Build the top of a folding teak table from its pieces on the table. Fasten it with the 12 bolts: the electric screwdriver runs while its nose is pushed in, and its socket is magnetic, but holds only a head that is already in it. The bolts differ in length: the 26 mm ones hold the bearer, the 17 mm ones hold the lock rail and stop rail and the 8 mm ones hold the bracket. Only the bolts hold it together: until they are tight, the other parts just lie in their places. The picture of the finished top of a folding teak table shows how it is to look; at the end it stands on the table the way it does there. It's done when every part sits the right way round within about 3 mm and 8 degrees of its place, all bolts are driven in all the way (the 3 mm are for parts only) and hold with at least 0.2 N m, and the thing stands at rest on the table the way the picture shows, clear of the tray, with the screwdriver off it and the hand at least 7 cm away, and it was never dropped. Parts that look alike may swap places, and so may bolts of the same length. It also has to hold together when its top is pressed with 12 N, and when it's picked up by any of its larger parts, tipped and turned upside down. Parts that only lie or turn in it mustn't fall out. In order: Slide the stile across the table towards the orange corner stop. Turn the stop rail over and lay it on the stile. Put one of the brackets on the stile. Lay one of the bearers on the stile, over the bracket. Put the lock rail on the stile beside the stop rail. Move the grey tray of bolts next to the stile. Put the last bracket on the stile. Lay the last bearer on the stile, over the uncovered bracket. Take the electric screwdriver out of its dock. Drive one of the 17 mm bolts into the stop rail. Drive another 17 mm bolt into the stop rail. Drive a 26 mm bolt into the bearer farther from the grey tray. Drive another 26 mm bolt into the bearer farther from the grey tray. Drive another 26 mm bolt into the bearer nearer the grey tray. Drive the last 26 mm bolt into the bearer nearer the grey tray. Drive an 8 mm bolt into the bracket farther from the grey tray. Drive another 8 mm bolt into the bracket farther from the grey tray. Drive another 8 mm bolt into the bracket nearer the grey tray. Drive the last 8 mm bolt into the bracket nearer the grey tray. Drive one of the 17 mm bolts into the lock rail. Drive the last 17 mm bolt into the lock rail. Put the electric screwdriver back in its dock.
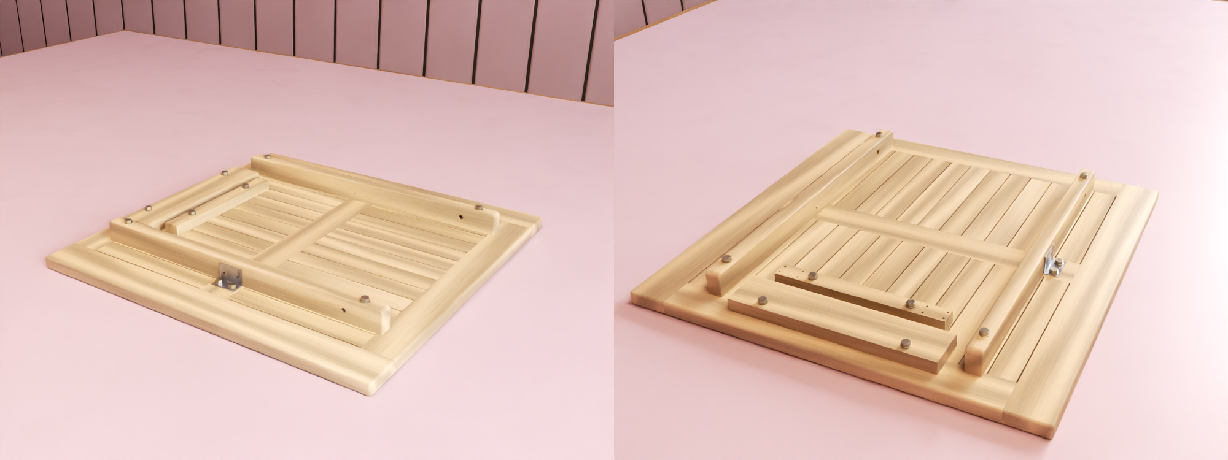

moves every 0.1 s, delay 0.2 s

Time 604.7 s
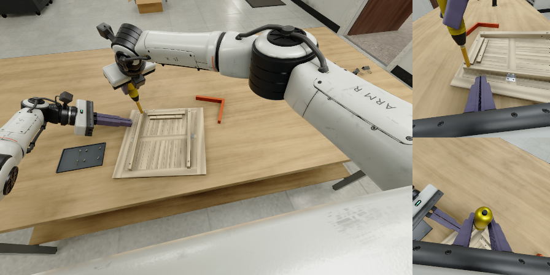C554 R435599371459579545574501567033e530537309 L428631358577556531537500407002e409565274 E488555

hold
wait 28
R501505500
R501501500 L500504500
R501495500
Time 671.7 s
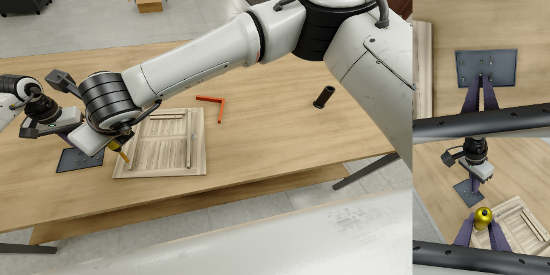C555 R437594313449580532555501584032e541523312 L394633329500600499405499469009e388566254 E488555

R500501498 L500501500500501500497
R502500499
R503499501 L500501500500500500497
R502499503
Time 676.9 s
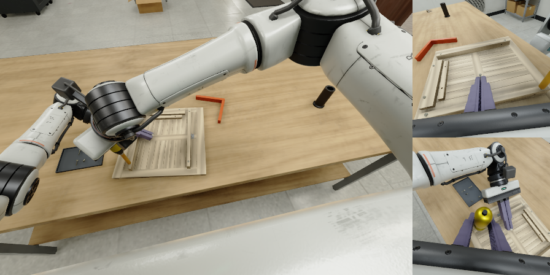C554 R437597313449579533555501584032e541524313 L452630341583556495494500400002e414572273 E488555

hold
hold
hold
hold
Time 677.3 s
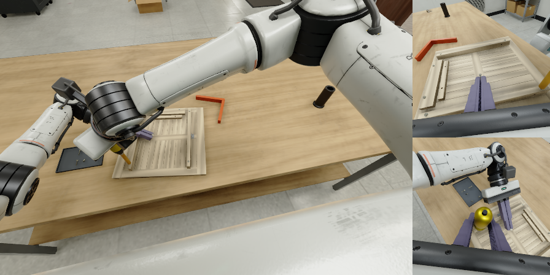C554 R437597313449579533555501584032e541524313 L452630341583556495494500400002e414572273 E488555

hold
hold
hold
R500504500
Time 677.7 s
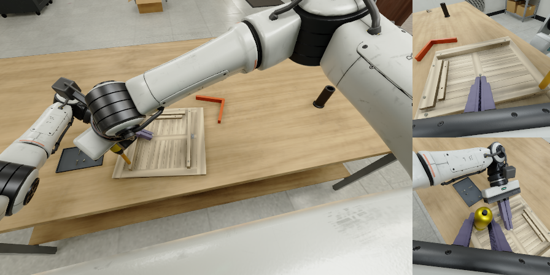C554 R437597313449579533555501584032e541524313 L452630341583556495494500400002e414572273 E488555

R500505500
hold
hold
hold
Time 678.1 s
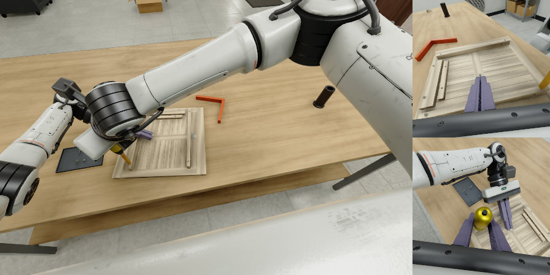C554 R437597313449579533555501584032e541524313 L452630341583556495494500400002e414572273 E488555

R500505501
hold
R500505500
R500505500
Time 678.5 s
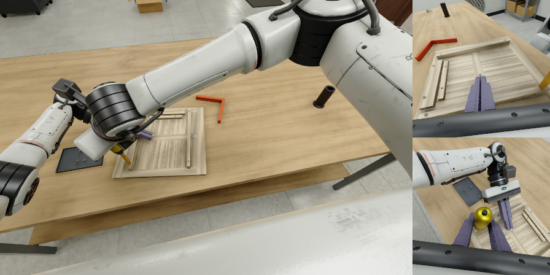C554 R437597313449579533555501584032e541524313 L452630341583556495494500400002e414572273 E488555

hold
R500505501
hold
R500505501
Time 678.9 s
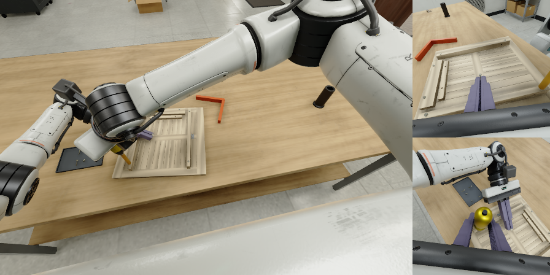C554 R437598313449579533555501584032e541525313 L452630341583556495494500400002e414572273 E488555

hold
R500505500
hold
hold
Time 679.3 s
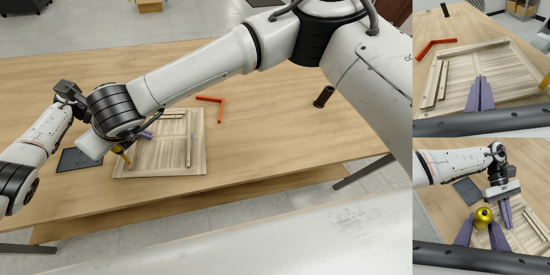C554 R437598313449579533555501584032e541525313 L452630341583556495494500400002e414572273 E488555

R500505501
hold
hold
R500505500
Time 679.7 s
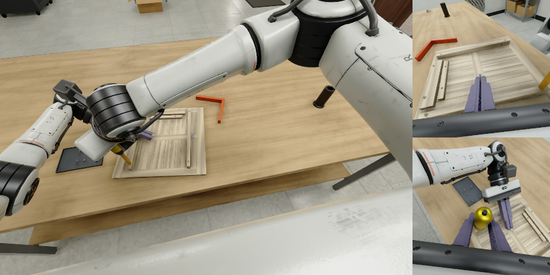C554 R437598313449579533555501584032e541525313 L452630341583556495494500400002e414572273 E488555

hold
hold
hold
R500505501
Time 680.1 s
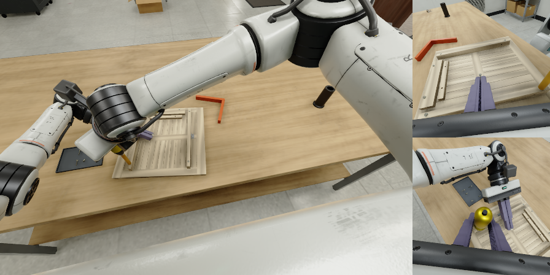C554 R437598313449579533555501584032e541525313 L452630341583556495494500400002e414572273 E488555

hold
R500505500
R500505500
hold
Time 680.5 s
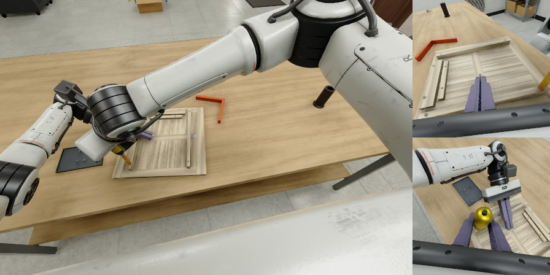C554 R437598313449579533555501584032e541525313 L452630341583556495494500400002e414572273 E488555

R500506501
hold
hold
R500504500
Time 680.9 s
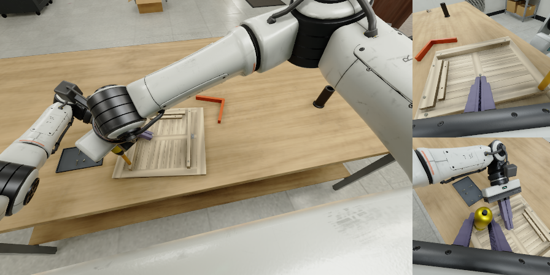C554 R437598313449579533555501584032e540525313 L452630341583556495494500400002e414572273 E488555

hold
hold
hold
hold
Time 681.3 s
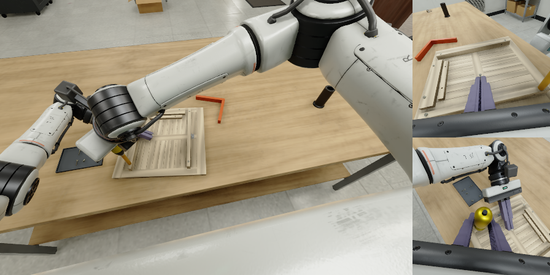C554 R437598313449579533554501584032e541525313 L452630341583556495494500400002e414572273 E488555

hold
hold
hold
hold
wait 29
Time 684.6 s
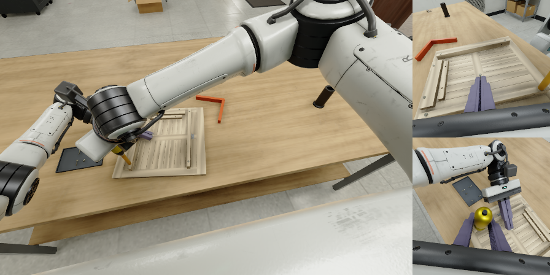C554 R437598313449579533555501584032e540525313 L452630341583556495494500400002e414572273 E488555

R500502501
R500498501
R501491500
R501483500
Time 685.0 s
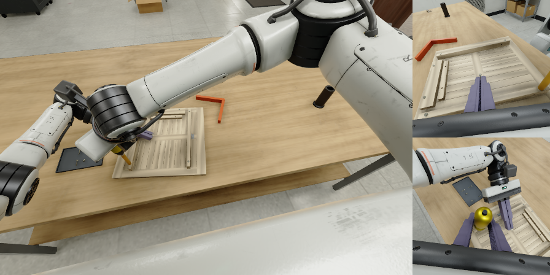C554 R437598313449579533555501584032e541525313 L452630341583556495494500400002e414572273 E488555

R500470500 L500502500
R499464500500501500500 L500500499
R506468504499507499500 L501491497500499499500
R516477510499515498500 L502481495500498497500
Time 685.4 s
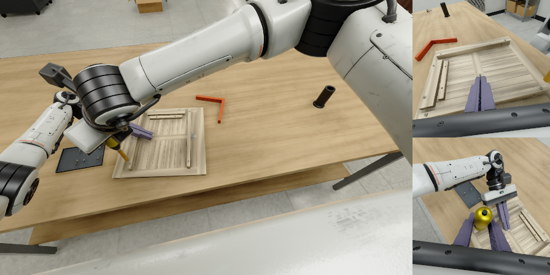C554 R437589312449580533555501583032e542521312 L452630341582556495494500400002e414572273 E488555

R524486515499521499500 L510478489501494492500e485528468
R530493517499525499500 L518481481502489486500
R532496518499527499500 L522484476502486482500
R532496518500527499500 L523485475501487480500
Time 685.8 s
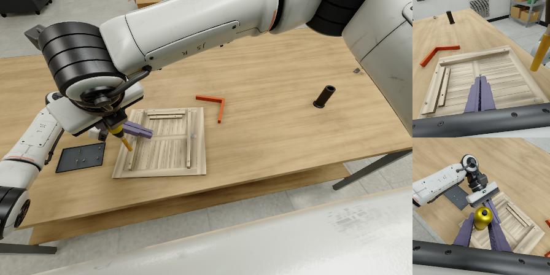C555 R445580317460581542574501568032e543513311 L455623337586550501501501400002e408579264 E488555

R532496519502527500500 L518489480501490483500
R531495520503526501500 L512492487501493489500
R523497515503520501500 L506496494500497494500
R515500510502512500500
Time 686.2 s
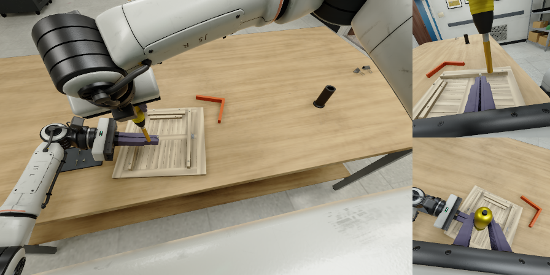C555 R458578326480581556594501533032e543510310 L464617328594528518519501402002e406594242 E488555

R507502505501506500500
hold
hold
hold
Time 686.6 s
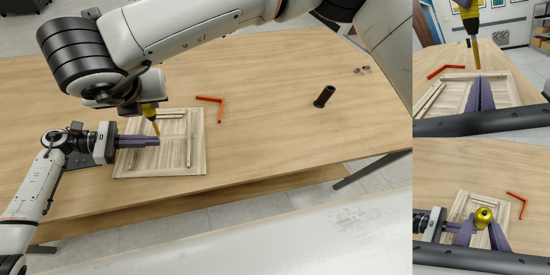C555 R464578330489579560599501517032e543509309 L465616327595525519520500402002e407596238 E488555

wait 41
R500501500
R498505499
R497507499
R498506499 L500499500
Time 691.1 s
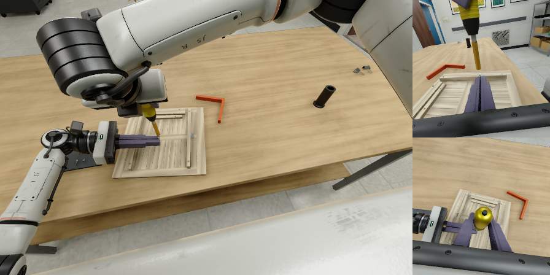C555 R464579330489579560599501517032e543509309 L465616327595525519520500402002e407596239 E488555

hold
R499501499
R499501499
R501500498
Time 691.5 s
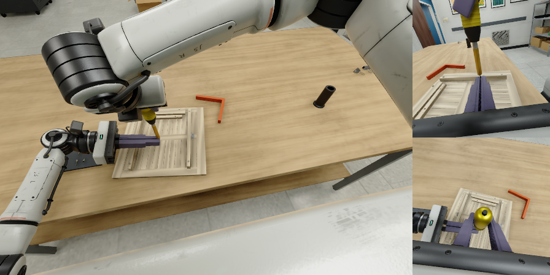C555 R463581329489579560599501517032e541511309 L465616327595525519520500402002e407596238 E488555

R503500499
R503499501
R501500502
R499500501
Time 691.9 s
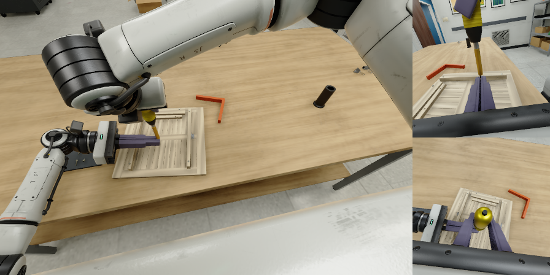C555 R463582329489579560599501517032e541511310 L465616327595525519520500402002e407596239 E488555

R498500500
R499500498
hold
hold
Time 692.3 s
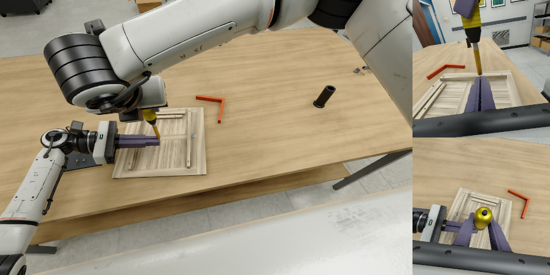C555 R463582329489579560599501517032e541511309 L464616327595525519520500402002e407596238 E488555

R499500500500495501500
R499500500500484501500
R498500499500475501500
R498500499500472500500
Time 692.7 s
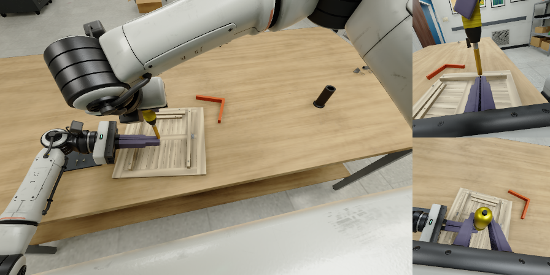C555 R463582329488579560598501520032e542511310 L464617327595525519520500402002e407596238 E488555

R497500499499473500500
R497500498499473500500
R498499498500473500500
R498499497500473500500
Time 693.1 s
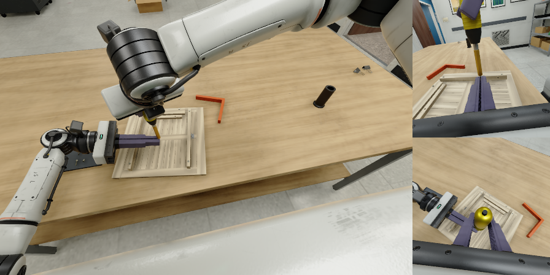C555 R463582329465579550583501556032e557512313 L465616327595525519520500402001e407596238 E488555

R499500497500472500500
R499500497500472500500 L500500500
R500500499499483500500e513503499
R501500500500505500500
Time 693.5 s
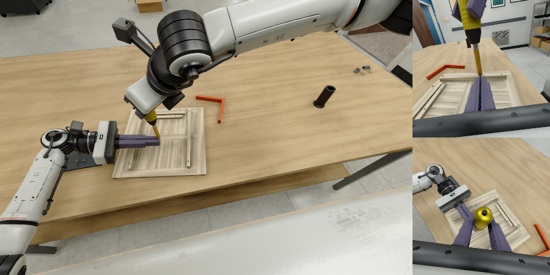C555 R462582328448579532553501585032e571515313 L465616327595525519520500402001e407596238 E488555

R501500501500522500500
R502500501500528500500
R502499501500523500500
R501499501500511500500
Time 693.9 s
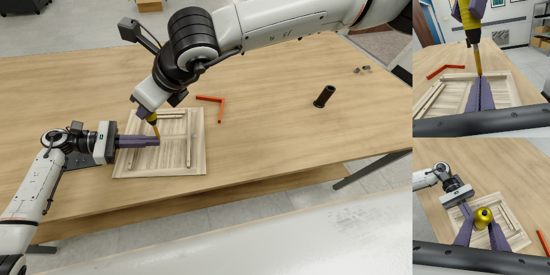C555 R462582328448579532554501584032e571514313 L465616327595525519520500402001e407596239 E488555

hold
hold
hold
hold
